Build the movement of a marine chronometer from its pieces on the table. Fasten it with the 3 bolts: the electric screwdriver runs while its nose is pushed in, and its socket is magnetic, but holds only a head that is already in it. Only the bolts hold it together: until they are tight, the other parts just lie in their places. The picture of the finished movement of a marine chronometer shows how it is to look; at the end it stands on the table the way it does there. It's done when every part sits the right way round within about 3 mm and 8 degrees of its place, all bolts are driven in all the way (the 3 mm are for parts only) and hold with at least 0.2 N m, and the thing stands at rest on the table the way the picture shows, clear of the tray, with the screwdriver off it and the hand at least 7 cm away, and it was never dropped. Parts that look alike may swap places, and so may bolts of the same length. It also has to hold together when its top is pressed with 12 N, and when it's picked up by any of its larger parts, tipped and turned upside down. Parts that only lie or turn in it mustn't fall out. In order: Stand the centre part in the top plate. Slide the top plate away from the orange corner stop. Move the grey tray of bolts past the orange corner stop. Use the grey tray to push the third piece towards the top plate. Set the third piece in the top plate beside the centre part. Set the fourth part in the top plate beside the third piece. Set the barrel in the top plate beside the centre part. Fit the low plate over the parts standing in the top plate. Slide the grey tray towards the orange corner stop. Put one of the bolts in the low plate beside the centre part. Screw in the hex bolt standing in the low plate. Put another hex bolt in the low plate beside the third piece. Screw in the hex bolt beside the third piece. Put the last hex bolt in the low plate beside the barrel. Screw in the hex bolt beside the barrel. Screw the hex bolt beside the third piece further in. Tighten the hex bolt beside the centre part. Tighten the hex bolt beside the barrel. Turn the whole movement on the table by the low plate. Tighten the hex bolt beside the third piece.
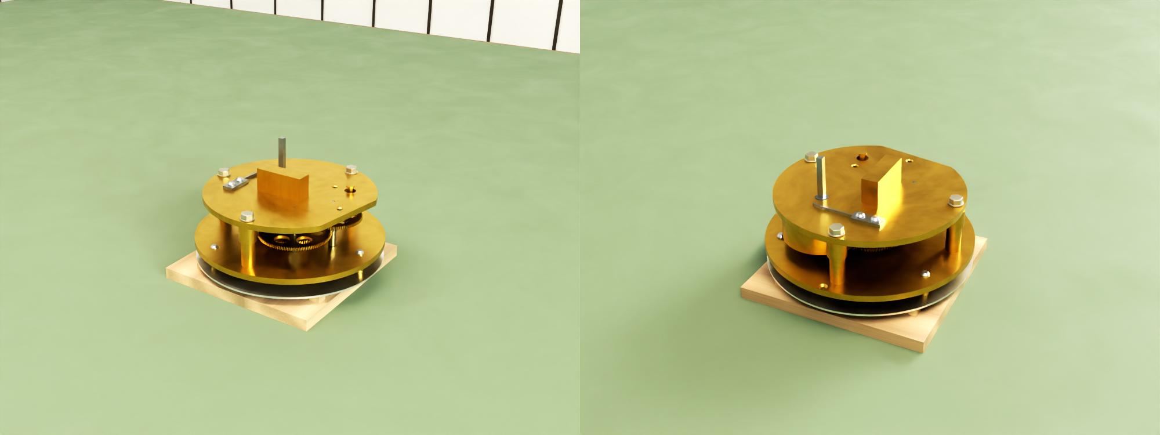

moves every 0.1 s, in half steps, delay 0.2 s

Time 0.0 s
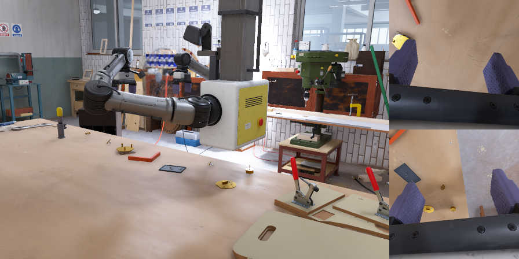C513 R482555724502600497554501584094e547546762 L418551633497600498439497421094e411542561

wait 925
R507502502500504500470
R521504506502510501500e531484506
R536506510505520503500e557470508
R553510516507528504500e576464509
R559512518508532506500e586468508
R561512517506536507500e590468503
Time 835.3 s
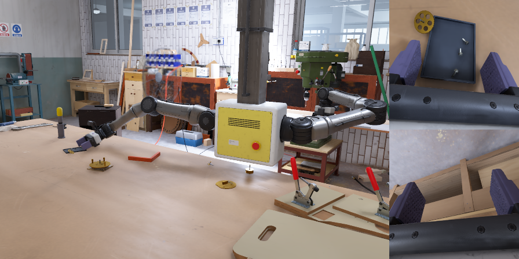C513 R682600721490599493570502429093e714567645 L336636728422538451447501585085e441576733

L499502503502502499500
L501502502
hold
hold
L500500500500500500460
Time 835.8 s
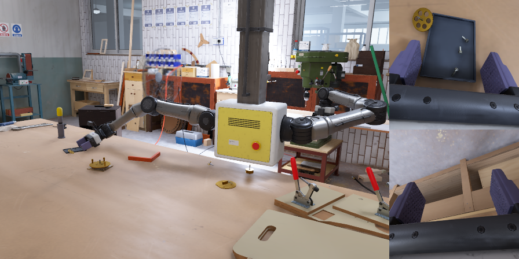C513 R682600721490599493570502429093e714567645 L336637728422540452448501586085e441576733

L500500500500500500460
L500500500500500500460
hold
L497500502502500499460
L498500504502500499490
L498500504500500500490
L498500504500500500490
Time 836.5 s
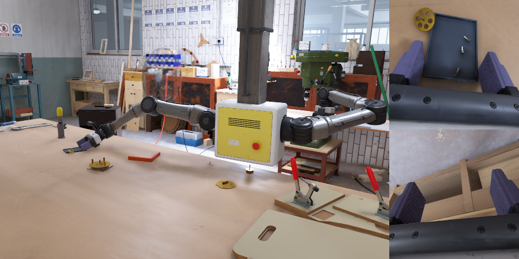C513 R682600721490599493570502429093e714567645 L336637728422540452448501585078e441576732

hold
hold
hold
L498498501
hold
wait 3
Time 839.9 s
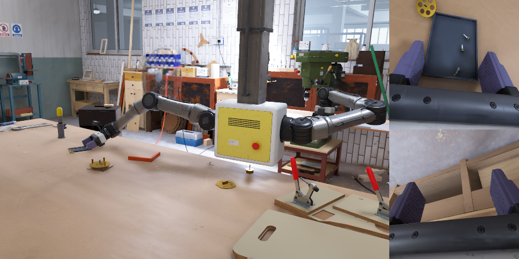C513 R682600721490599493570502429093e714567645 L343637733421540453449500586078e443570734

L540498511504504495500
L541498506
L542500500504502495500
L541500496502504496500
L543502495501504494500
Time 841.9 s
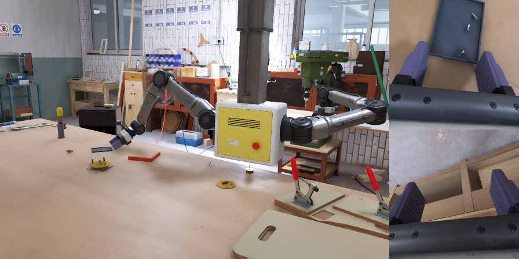C513 R682600721490599493570502429093e714567645 L383637732422555471464499593068e458539737

hold
L487498502498498501460
L500498500498500501460
L500500500500500500460
L500502500500500500465
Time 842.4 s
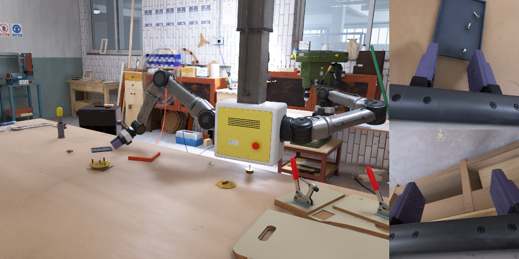C513 R682600721490599493570502429093e714567645 L383637732422555470464499593044e458539737

hold
hold
hold
hold
hold
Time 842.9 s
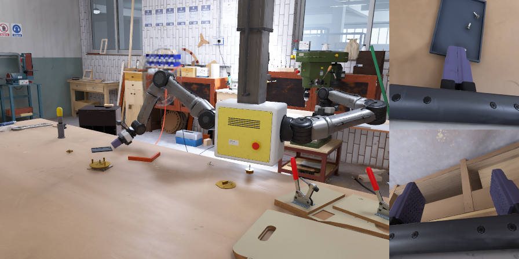C513 R682600721490599493570502429093e714567645 L383637732422554470464499593000e458539737

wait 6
L509500499501502497500
L524502496501504494500
L536502492501504494500
L539500493501504494500
L538500495501504494500
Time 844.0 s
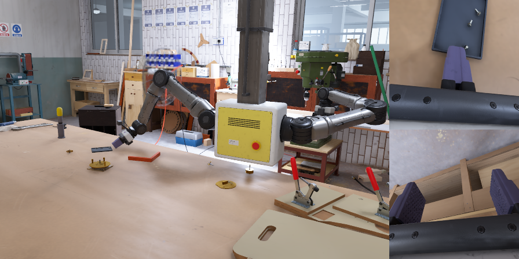C513 R682600721490599493570502429093e714567645 L384637731422556471465499594000e459537736

L537502497502504496500
L535502495502504496500
L535500495501506494500
L535498495501506494500
L534500496502504496500
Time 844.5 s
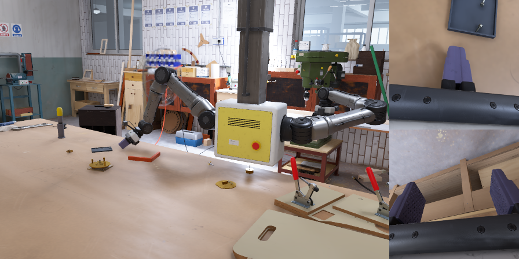C513 R682600721490599493570502429093e714567645 L396637730424560475469499595000e461533734

L529502497501504497500
L525500497501502497500
L518500497501502497540
L509500499500502500540
L502500499500500500540
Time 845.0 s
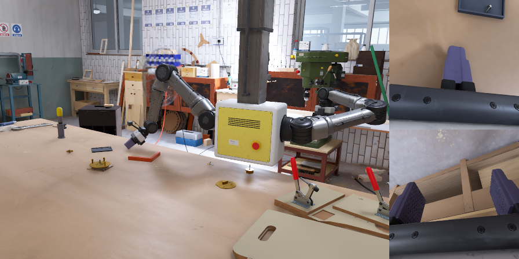C513 R682600721490599493570502429093e714567645 L404637729425562479473499596000e463529732

L500500500500500500540
L498500501500500500540
L500500500500500500540
L500500500500500500540
L500500500500500500540
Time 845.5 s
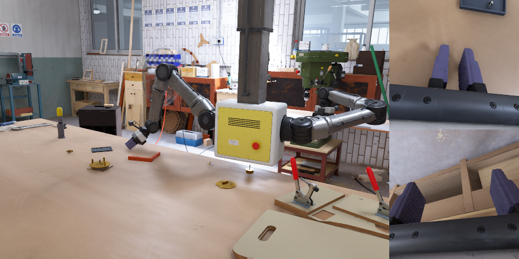C513 R682600721490599493570502429093e714567645 L405637729425563480474499596022e463528731

L500500500500500500540
L500500500500500500540
L500500500500500500534
hold
hold
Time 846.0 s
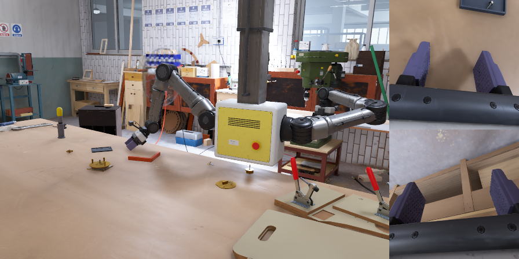C513 R682600721490599493570502429093e714567645 L405637729425563480474499596067e463528731

hold
hold
hold
L500496500
L500490500
L500484500
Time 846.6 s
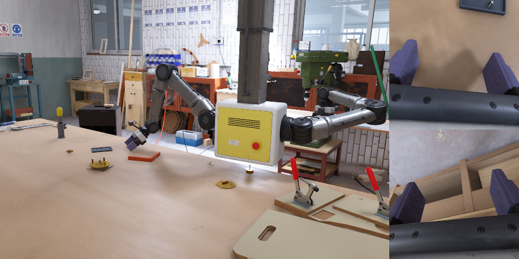C513 R682600721490599493570502429093e714567645 L405637729425563480474499596092e463528731

L502482499
L504476499
L511470502
L515466507
L515468507
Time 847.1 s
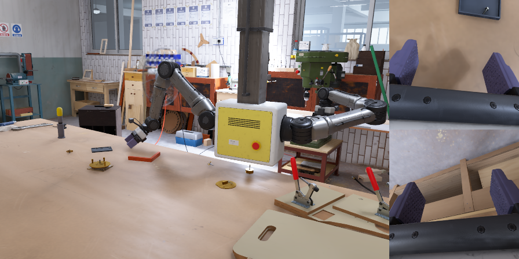C513 R682600721490599493570502429093e714567645 L406633729425563480474499596092e466525731

L511476505
L506488501
hold
L500500500
hold
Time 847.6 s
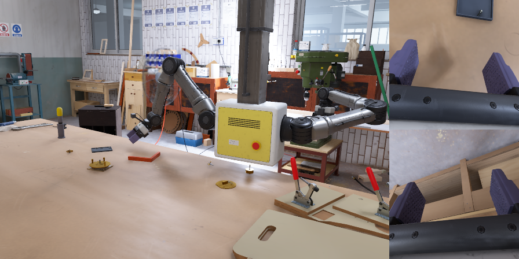C513 R682600721490599493570502429093e714567645 L409626730425563480474499596092e472520731

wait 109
R500496500 L500496500e497496495
R500488500 L500488500e497486495
R500474500e500474500 L500474500e499474498
R500460500e500460500 L500460500e500460500
R500448500e500448500 L500450500e498448501
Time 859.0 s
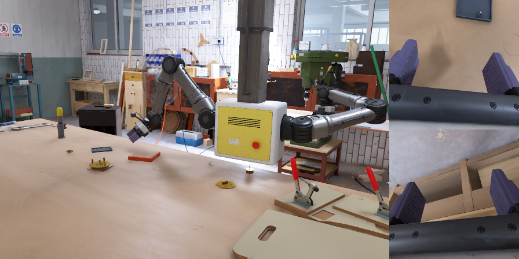C513 R682598721490599493570502429093e714566645 L409624730425563480474499596092e472518730

R500442500e500440500 L500442500e496440501
R500436500e501434502 L500436500e496434501
R500432500e501430502 L500432500e493428505
R500432500e504430502 L500432500e489426508
R500436500e507434503 L501434502e482426513
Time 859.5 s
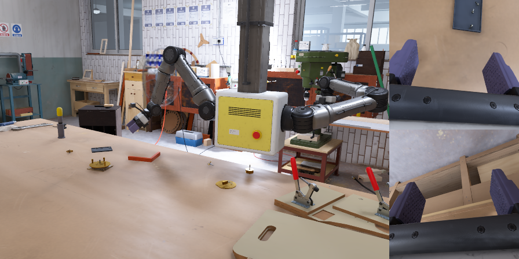C513 R682583721490599493570502429093e714552645 L409609730425563480473499596092e473505729

R500442500e509440503 L500440500e478428518
R500452500e509448503 L500452500e473438521
R500464500e511458505 L500462500e472448522
R500478500e511474505 L500476500e470460521
Le474476518
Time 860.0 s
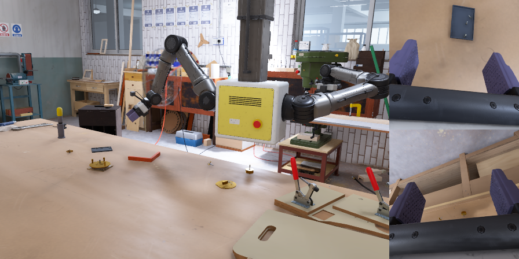C513 R682568721490599493570502429093e713536645 L409594730425563480473499596092e476490727

Re507496503
hold
hold
hold
hold
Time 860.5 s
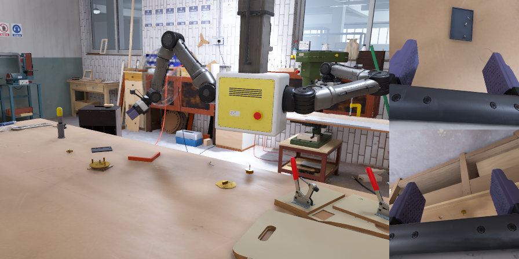C513 R682566721490599493570502429093e715533645 L409592730425563480473499596092e471485730

hold
hold
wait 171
L505494504499500498472
L516482513499502496500
L524474520498504494500
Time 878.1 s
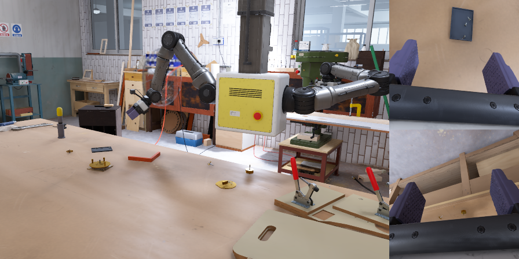C513 R682566721490599493570502429093e714533645 L409592730425563480474499596092e472485730

L521476520498504494500
L517480517498504494500e514480478
L516480513499504496500e480478433
L516480513499504496500e443484383
L516480513498502494500e427498370
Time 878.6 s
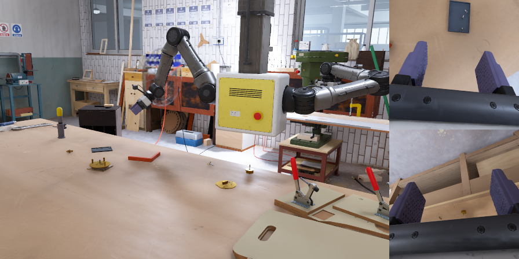C513 R682566721490599493570502429093e714533645 L414586735428566481477502597065e478480729

L519478516498504494500e427516373
L526472521500506493500e430528378
L534466525499506491500e439536394
L537462528498506490500e454536423
L543462541496510488500e459540448
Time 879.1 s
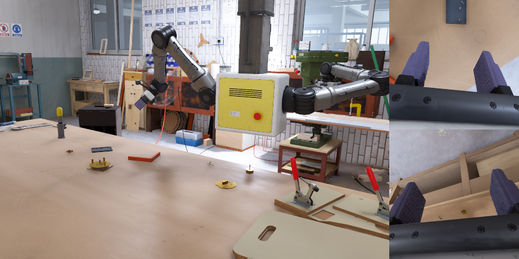C513 R682566721490599493570502429093e714533645 L420579739431571484481504598064e462481698

L551460560497514482500e453552467
L556468573498516480500e442572489
L554482582497518478500e435586516
L549498588497520478500e449576545
L546512590498522477500
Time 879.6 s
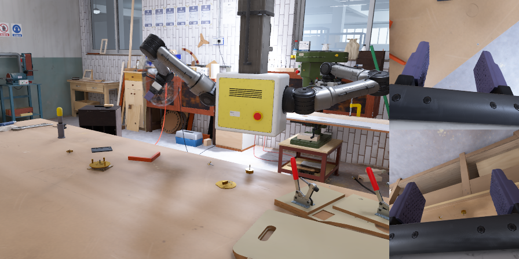C513 R682566721490599493570502429093e714533645 L432570751439579488491508599064e448494684

L545524593498522477500
L545528593500522478500
L541526591502522479500
L538526590502524479500
L537528591502524479500
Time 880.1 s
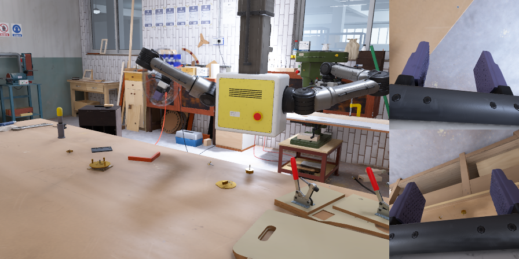C513 R682566721490599493570502429093e714533645 L445573774456590497513510599064e440510700

L537528591505524479500
L536528590506524481500
L534530591505524482500
L531536593505524482500
L526542594507522483500
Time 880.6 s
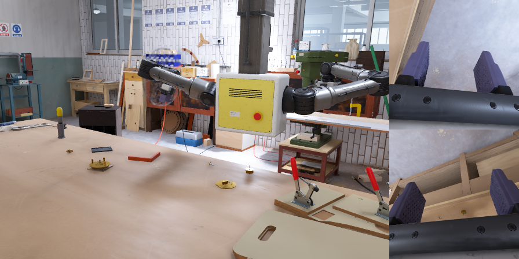C513 R682566721490599493570502429093e714533645 L456579798474596507535503594064e438524718

L520550588509520484500
L514558580508520487500
L507566573508518490500
L502572569508516490500
L497578566506514491500
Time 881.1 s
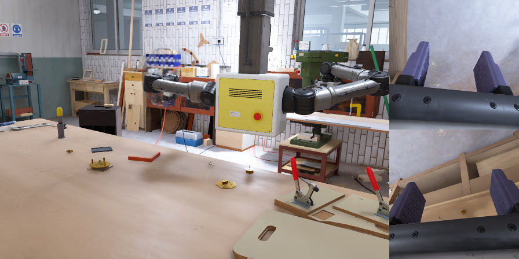C513 R682566721490599493570502429093e714533645 L462591821491599515553492585064e442544736

L492578562507512493500
L491578560507512493500
L491578560508512494500
L492566552507510495500
L493550539505508497500
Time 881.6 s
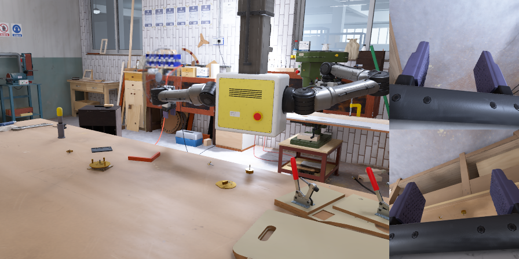C513 R682566721490599493570502429093e714533645 L462613839504598520563482576064e451564747

L494528523
hold
hold
hold
hold
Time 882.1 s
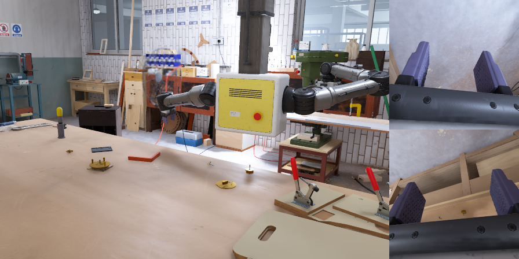C513 R682566721490599493570502429093e714533645 L461621846507597523566478572064e459573754

hold
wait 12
B495501503
B486502509
B475503515
L493502493500500500500 B465505521
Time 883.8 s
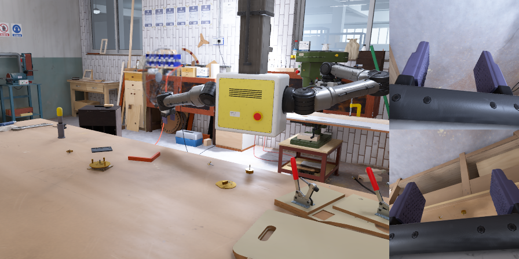C513 R682566721491599493570502429093e714533645 L460621845507597523566478572064e458572753

B457507526
B450509531
B444511534
B438513537
B435516540
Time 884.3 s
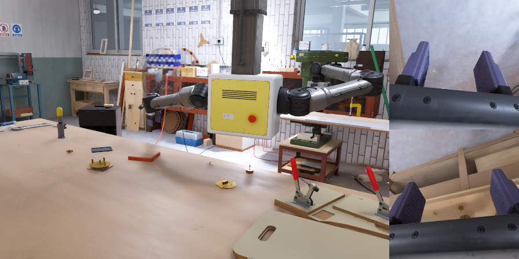C513 R664566715491599492576502435093e702533642 L432621821505597524560478577064e439572729

B433519541
B433521542
B434523542
B437524540
B441524538
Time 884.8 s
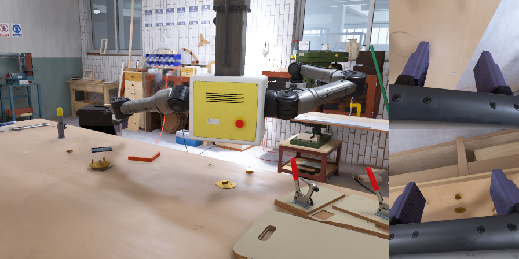C513 R629566701492599491585502447093e678533635 L385621772501597524548478585064e404572682

B448523535
B454522531
B461520526
B469517521
B477513516
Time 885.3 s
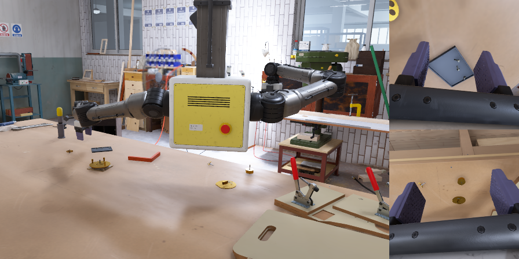C513 R595566687494599490591502459093e653533628 L344621724498597524536478591064e375572638

B486509510
hold
hold
hold
hold
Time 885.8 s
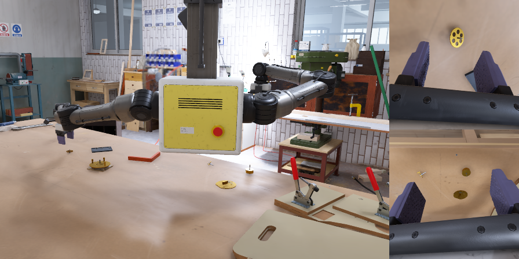C513 R582566681494599489593502463093e642533626 L328621705497597524531478593064e365572621

hold
hold
hold
hold
hold
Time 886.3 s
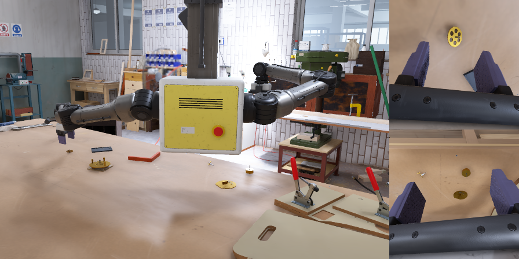C513 R582566681494599490593502463093e643533626 L329621706497597524531478592064e365572621

hold
hold
hold
hold
hold
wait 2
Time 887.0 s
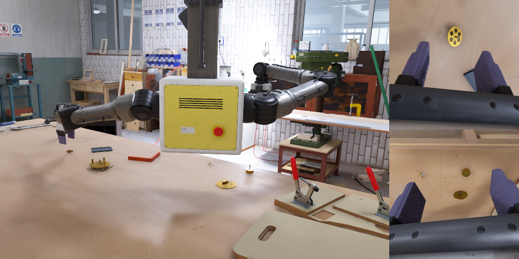C513 R583566681494599490593502463093e643533626 L329621706497597524531478592064e365572621

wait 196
L500500502501502504460
L499502506500508510500
L500504508501516518500
L502504512501520524500
L501504514501522528500
L501504516499524529500
L501504514498524531500
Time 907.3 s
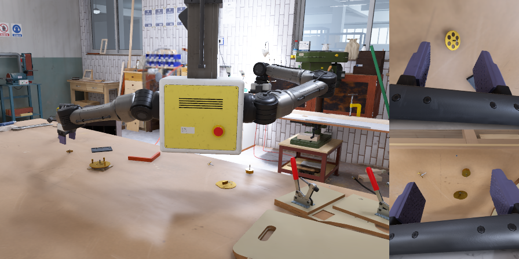C513 R583566681494599490593502463093e643533626 L329622707488596525542482589057e365572620

L501502516498522531500
L499502515497522529500
L501504516495522529500
L501504516494522532500
L503504516494520532500
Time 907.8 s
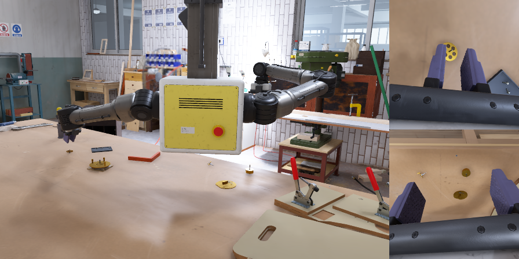C513 R583566681494599490593502463093e643533626 L329624711468590529563498578024e365573619

L500508512493518528491
L500516508494514522500
L496522503495510515500
L496528499498506509500
L495530497
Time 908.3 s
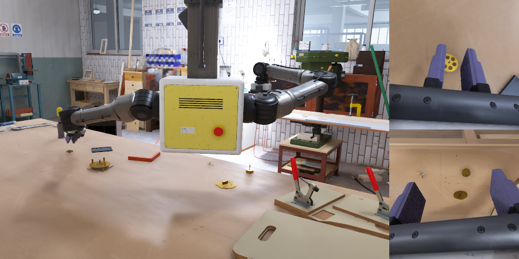C513 R583566681494599490593502463093e643533626 L329627714451581531573520565024e366575621

L495526495
L495520495
L497516496
L500514498
L499514496
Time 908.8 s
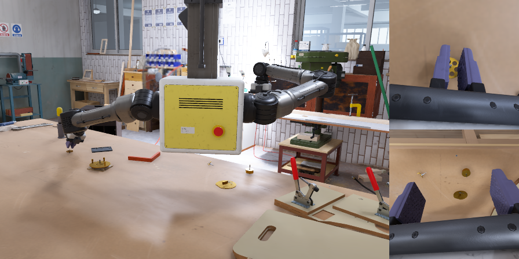C513 R583566681494599490593502463093e643533626 L328633713448580531574524563015e366577621

L497510496
hold
hold
hold
hold
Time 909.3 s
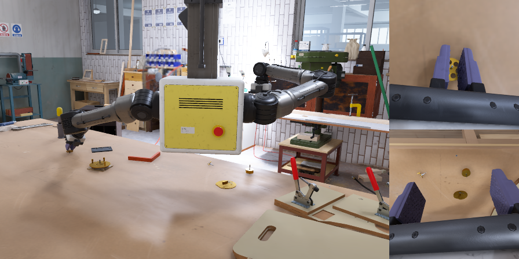C513 R583566681494599490593502463093e643533626 L328636712448580531574524563015e367578621

hold
hold
hold
hold
hold
hold
hold
hold
hold
L500502500
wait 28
L500500500500500500495
hold
hold
L498500500500500500497
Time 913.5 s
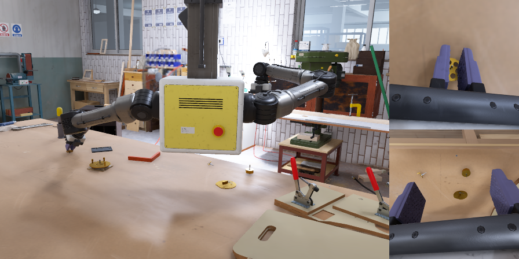C513 R583566681494599490593502463093e643533626 L328636712448580531574524563015e367578621

hold
L500500500500500500497
hold
hold
L500498498
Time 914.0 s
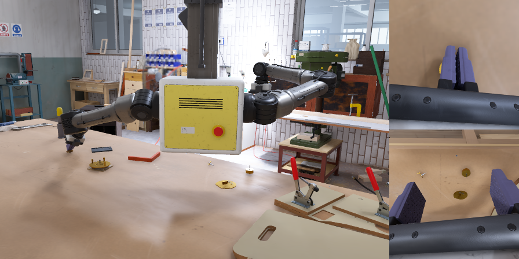C513 R583566681494599490593502463093e643533626 L327636712448580531574524563002e367578621

L504494497
L507488495500500500505
L507486495
L505484495
L507486495
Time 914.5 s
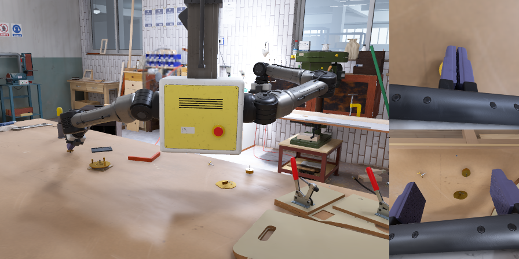C513 R583566681494599490593502463093e643533626 L328635712448580531574524563001e366577620

L507486495
hold
hold
hold
L502500500
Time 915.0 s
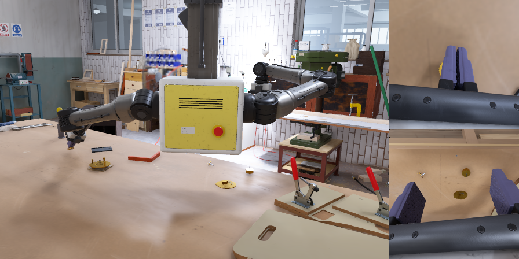C513 R583566681494599490593502463093e643533626 L330632710448580531574524563002e365575618

hold
hold
hold
hold
hold
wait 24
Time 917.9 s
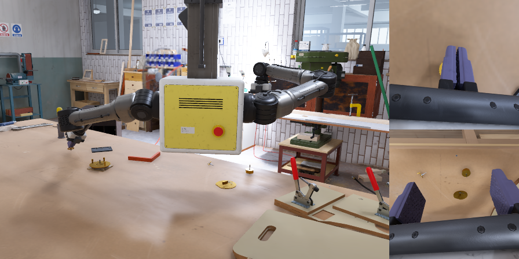C513 R583566681494599490593502463093e643533626 L330632710448580531574524563002e364575618

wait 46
L502500500
L510500490
L522500477
L537502460
L547504450
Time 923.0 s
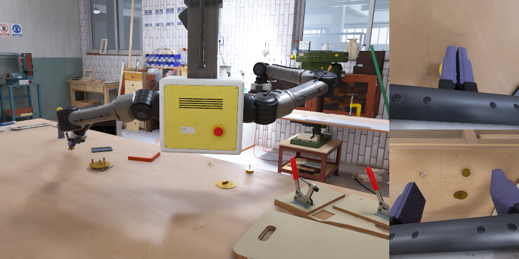C513 R583566681494599490593502463093e643533626 L331632710448580531574524563002e364574617

L553506445
L551506447
L543504457
L531502470
L515502485
